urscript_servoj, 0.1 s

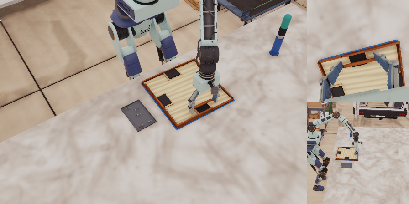R joints -11 62 -34 79 41 48 148, 631 -98 38, 7 0 -100, -6 -100 0, 112. Torso joints 355. Base. Camera 1214 -738 1099, -53 34 -78, 56 83 -1
servoj([-0.1907, 1.0749, -0.5855, 1.3777, 0.7227, 0.8311, 2.5875])
rq_move(48)
set_torso([0.355])
set_base([0.000, 0.000, 0.0000])

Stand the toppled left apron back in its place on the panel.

servoj([-0.1606, 0.9222, -0.4718, 1.6333, 0.8615, 0.5097, 2.3751])
rq_move(63)
